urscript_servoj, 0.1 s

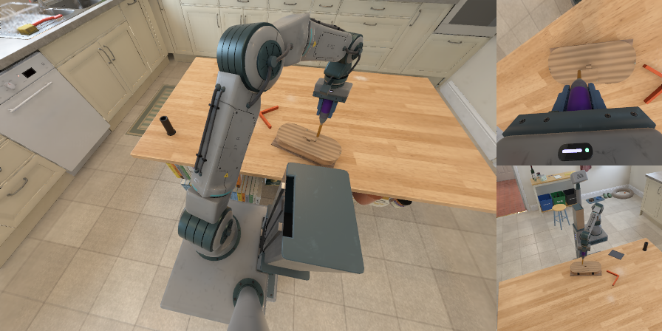R joints 103 35 -30 77 10 69 -19, -272 -482 223, -13 4 -99, 92 -37 -13, 34. Torso joints 431. Base. Head -80 58. Camera -65 82 667, 9 -52 -85, -99 -17 0
servoj([1.8002, 0.6045, -0.5210, 1.3483, 0.1746, 1.2108, -0.3384])
rq_move(175)
set_torso([0.431])
set_base([0.000, 0.000, 0.0000])
set_head([-1.3975, 1.0138])

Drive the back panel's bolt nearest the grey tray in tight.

servoj([1.7267, 0.5802, -0.4990, 1.3763, 0.2001, 1.2229, -0.2690])
rq_move(198)
set_base([0.000, 0.000, -0.0004])
set_head([-1.3953, 1.0138])
